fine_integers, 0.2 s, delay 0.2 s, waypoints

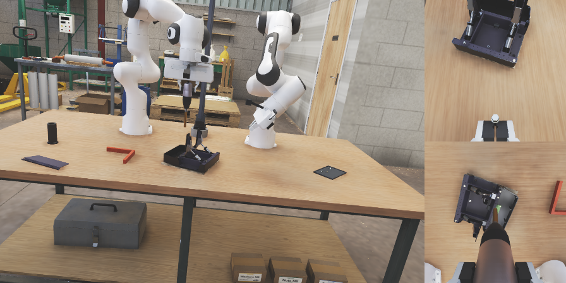R 495 -51 341, 1 0 -100, -2 -100 0, 37. L 451 238 195, -1 -64 -77, -100 2 0, 2. Camera 1781 45 527, -95 2 -30, -1 99 10
49482,-5069,34141,31410,-276,149,3694,45054,23826,19503,18002,-18349,6504,186

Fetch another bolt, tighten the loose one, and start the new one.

51203,31,32353,31426,-289,119,2717,45049,23845,19508,17944,-18506,6485,0
